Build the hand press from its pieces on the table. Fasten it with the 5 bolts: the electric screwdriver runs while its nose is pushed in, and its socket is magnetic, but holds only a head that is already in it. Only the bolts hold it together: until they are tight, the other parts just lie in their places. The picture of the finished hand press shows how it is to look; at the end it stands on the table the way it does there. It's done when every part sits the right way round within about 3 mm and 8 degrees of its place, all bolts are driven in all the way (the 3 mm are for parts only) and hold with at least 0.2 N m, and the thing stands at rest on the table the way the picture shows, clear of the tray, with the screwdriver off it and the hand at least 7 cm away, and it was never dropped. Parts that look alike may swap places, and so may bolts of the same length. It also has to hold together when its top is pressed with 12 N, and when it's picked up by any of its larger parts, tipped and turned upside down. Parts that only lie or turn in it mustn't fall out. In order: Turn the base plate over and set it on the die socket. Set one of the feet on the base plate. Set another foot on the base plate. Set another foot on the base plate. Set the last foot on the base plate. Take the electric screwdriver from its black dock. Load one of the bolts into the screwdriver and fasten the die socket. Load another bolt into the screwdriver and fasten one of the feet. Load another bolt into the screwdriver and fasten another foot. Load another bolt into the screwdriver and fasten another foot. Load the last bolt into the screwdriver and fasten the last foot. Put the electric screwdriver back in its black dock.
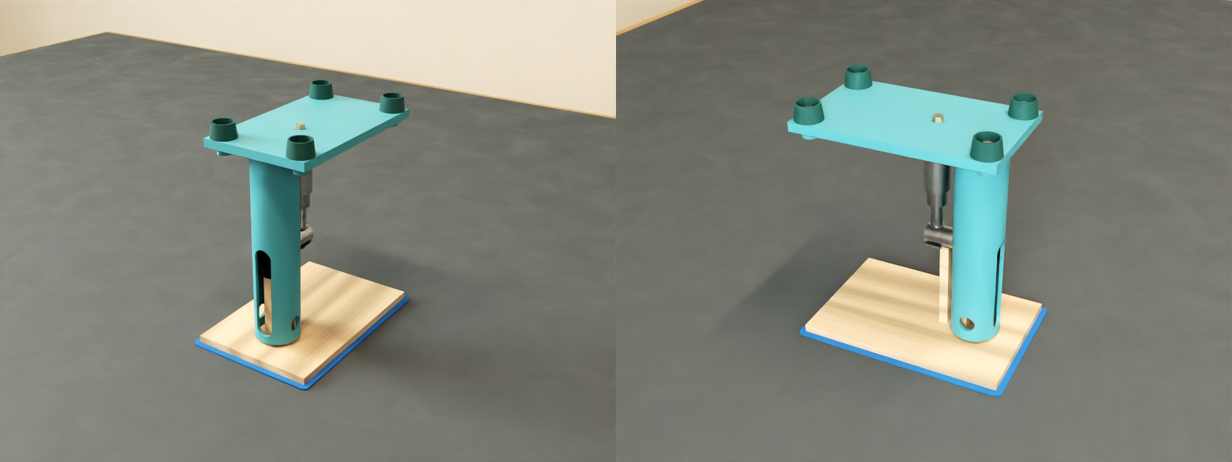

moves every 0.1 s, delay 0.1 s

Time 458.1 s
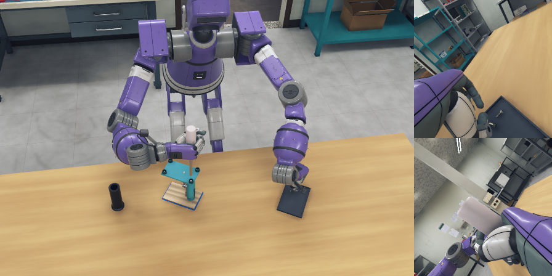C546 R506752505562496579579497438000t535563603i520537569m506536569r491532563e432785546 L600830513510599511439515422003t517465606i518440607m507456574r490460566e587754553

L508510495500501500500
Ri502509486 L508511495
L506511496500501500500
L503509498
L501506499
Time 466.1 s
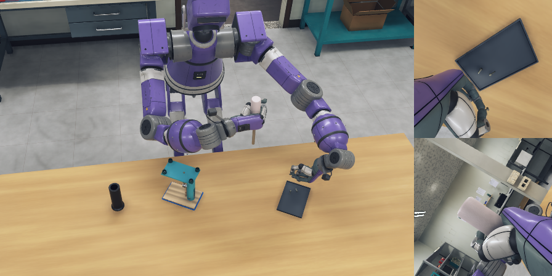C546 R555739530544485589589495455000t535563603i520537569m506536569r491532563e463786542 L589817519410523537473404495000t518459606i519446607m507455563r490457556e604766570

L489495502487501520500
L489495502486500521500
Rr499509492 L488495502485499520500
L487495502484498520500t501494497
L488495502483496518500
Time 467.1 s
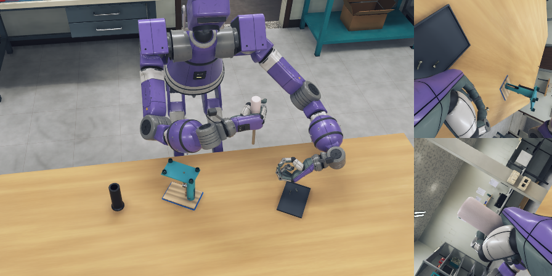C546 R555739530544485589589495455000t535563603i520537569m506536569r491532563e463786542 L576810520406481529533422553000t518459606i519446607m507455563r490457556e609782588

L487494502482487511500
L487493502481486510500
Rm499510488 L487493502482484509500
L486494501483483507500
L485495501483482505500
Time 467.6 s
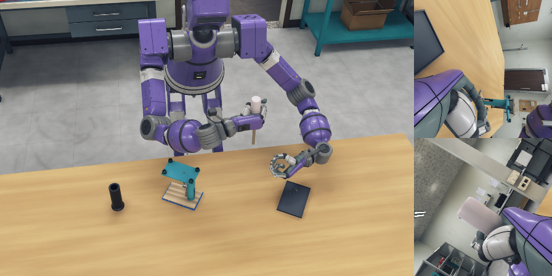C546 R555739530544485589589495455000t535563603i520537569m505536569r491532563e463786542 L568806520405471514527452584000t518459606i519446607m507455563r490457556e609792605

Rm500510488 L485494502484482503500
L485494502485481501500
L485494502486479500500e473524531
L485495502487478499500i501506497
L485494502488478497500
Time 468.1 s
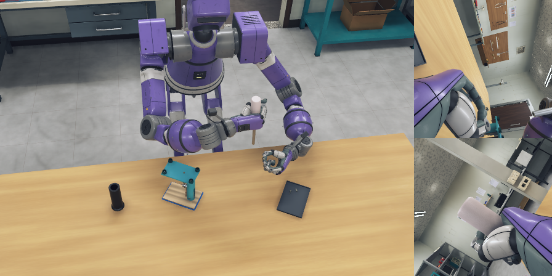C546 R555739530544485589589495455000t535563603i520537569m505536569r491532563e463786542 L560802520406469488495479598000t518459606i519447607m507455563r490457556e600803621

Rm501510488 L485493502489478495500
Rr500509492 L485493502490478493500
L486493502492479493500
Ri502509487 L486494502494481493500
L489496502496485494500m500499499
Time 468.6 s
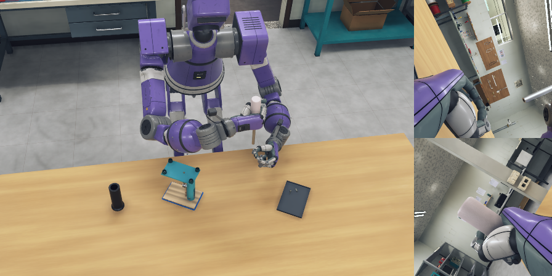C546 R555739530544485589589495455000t535563603i520537569m506536569r491532563e463786542 L553799520413475457455500589000t518459606i519447607m507455563r490457556e582813635

L492497501497490495500
L496498500498495498500
Lt500494496
hold
Rm500510488r499509492 L500500500500500500500
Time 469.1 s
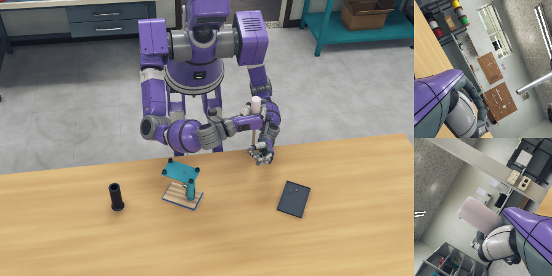C546 R555739530544485589589495455000t535563603i520537569m506536569r491532563e463786542 L551798520418478446444506583000t518459606i519447607m507454562r490457556e573815639

hold
hold
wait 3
Le491503500
Le487504499
hold
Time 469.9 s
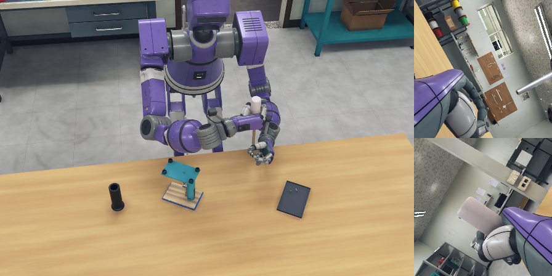C546 R555739530544485589589495455000t535563603i520537569m506536569r491532563e463786542 L551798520419478446444506583000t518459606i519447607m507454562r490457556e571816639

hold
Ri501509487m499510488
hold
hold
hold
hold
Rm500510488
hold
hold
Rm501510488 Li501505497
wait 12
Rm500510489
hold
hold
hold
Rr499509491
hold
L500499500500501500500
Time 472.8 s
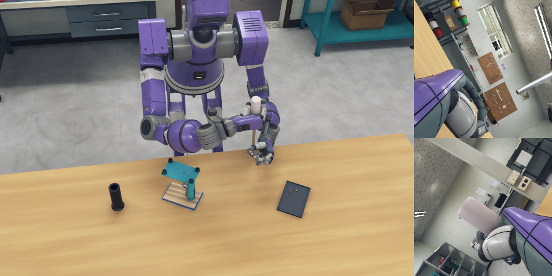C546 R555739530544485589589495455000t535563603i520537569m506536569r491532563e463786542 L551798520418478446444506583000t518459606i519447607m507454562r490457556e569816639

Ri502509486m500510488 L500498500501504500500
L501497500502509499500
L501495500503515499500
L502493499503520499500
L502493498504522499500
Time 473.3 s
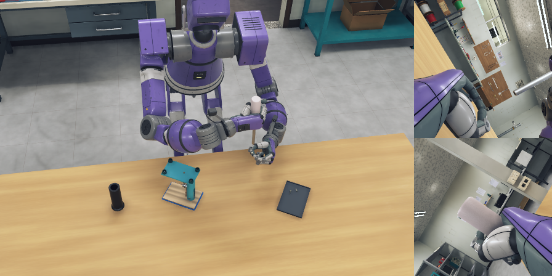C546 R555739530544485589589495455000t535563603i520536569m505536569r491532563e463786542 L550796520410480460458504591000t518459606i519447607m507454562r490457556e579814636

L502492498504523499500
Rr499509492 L502493498504523499500
L501493498504523499500
L501492498504523498500
L500492498504523498500
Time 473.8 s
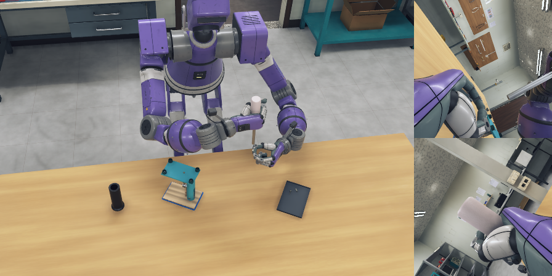C546 R555739530544485589589495455000t535563603i520536569m505536569r491532563e463786542 L551793520401483500501497600000t518459606i519447607m507454562r490457556e595807621

L500492498505523499500
Ri501510487 L500492499504521499500
L500491499503517498500
L499491499502511499500
L499492500501506499500
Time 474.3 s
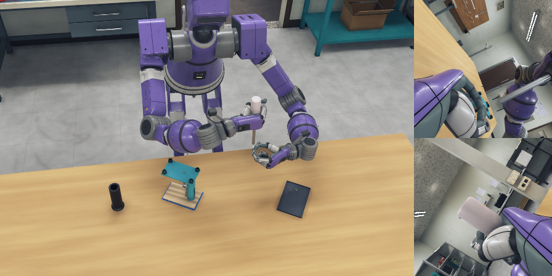C546 R555739530544485589589495455000t535563603i520537569m505536569r491532563e463786542 L551788521407484535536489593000t518459606i519447607m507454562r490457556e600800602

L499495500
hold
hold
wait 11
Rr500509492 Lt501493495
hold
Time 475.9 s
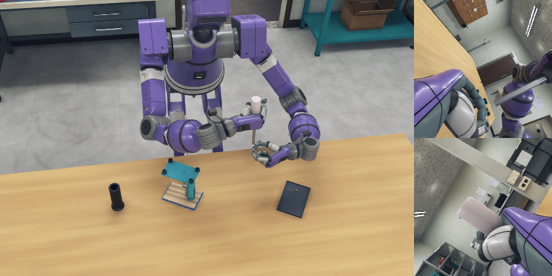C546 R555739530544485589589495455000t535563603i520537569m505536569r491532563e463786542 L551786521409485538539489591000t518459606i519447607m507454562r490457556e601798599

hold
hold
hold
Ri502510487
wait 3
Rr499509492 L500499500
L499497499
L499496497
Rm500509488 L499496497
L499495498
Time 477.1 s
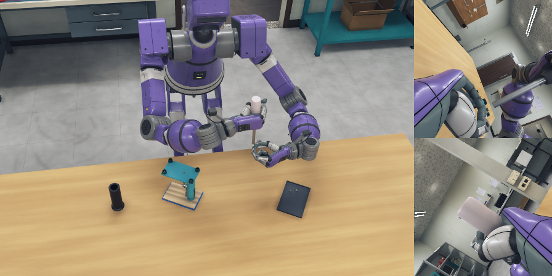C546 R555739530544485589589495455000t535563603i520537569m505536569r491532563e463786542 L551785520409485538539489591000t518459606i519447607m507454562r490457556e601798599

L500495499
L500496500
hold
L500498500
L500498500
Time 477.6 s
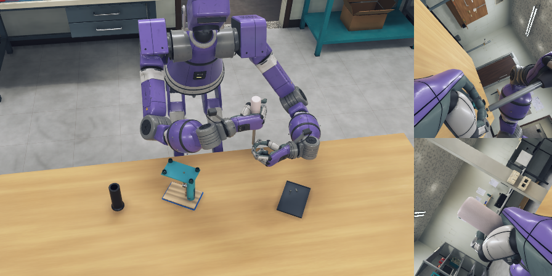C546 R555739530544485589589495455000t535563603i520537569m505536569r491532563e463786542 L550783520409485538539489591000t518459606i519447607m507454562r490457556e601797598

L499498500500501500500
L499499500500505501500
L499499499501509501500i501504498
L499500499501511501500
L500501500501512501500
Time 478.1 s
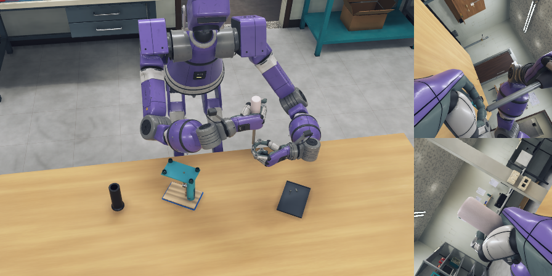C546 R555739530544485589589495455000t535563603i520537569m505536569r491532563e463786542 L550783520412483544546489588000t518459606i519447607m507454562r490457556e600796594

L500501500500512501500
R500499500 L500500499500511500500
L500500499501506500500
hold
L500499500
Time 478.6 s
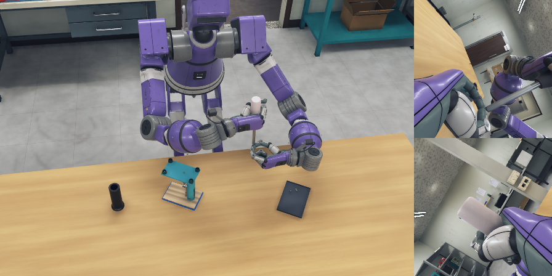C546 R555739530544485589589495455000t535563603i520537569m505536569r491532563e463786542 L551783520421482559561488578000t518459606i519447607m507454562r490457556e597793585

Ri501510488
hold
L500500500
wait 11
Ri502510487
hold
hold
hold
hold
hold
hold
Rr499509491
hold
hold
hold
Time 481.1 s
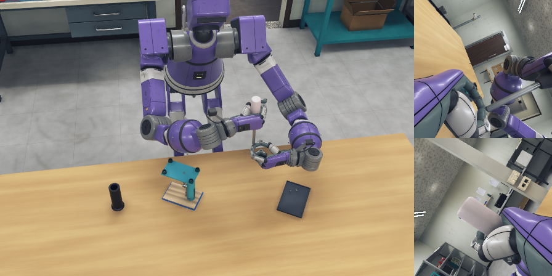C546 R555739530544485589589495455000t535563603i520537569m505536569r491532563e463786542 L551782520421481559561488578000t518459606i519447607m507454562r490457556e597793585

hold
hold
hold
hold
hold
hold
Rr499509492
Ri501509487
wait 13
Ri502509487m500510488
hold
hold
hold
hold
Lt501495497i500503499
Lt500499499i500501500
Lt500501500i500499500
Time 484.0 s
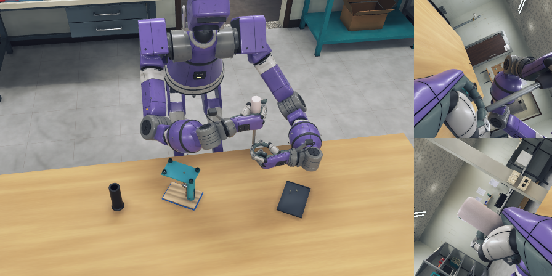C546 R555739530544485589589495455000t535563603i520537569m505536569r491532563e463786542 L551782520421481559561488578000t518459606i519446607m507454562r490457556e597793585

Lt500502500i500498500
Lt500503500i500498500
Rr500509492 Lt500505500i500495500m500501503r500501503
Lt500505500i500496500m500501506r500502506
Lt500503501i499497500r500502506
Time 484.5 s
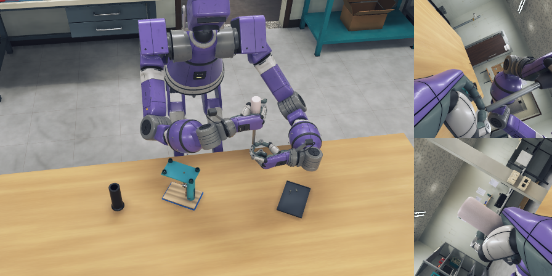C546 R555739530544485589589495455000t535563603i520537569m505536569r491532563e463786542 L551782520421481559561488578000t518462606i519444608m507455563r490458557e597793585

R499500500 L501501500t500502501m499500506r500501506
R494501499 L504501497500501499500m499500505r500500504
R487502497499501501500 L507502494501501497500m500501504r500500503
R477505494498502501500 L509505491504501493500m500501503
R468508493497502502500 L509510491507501489500m500500502
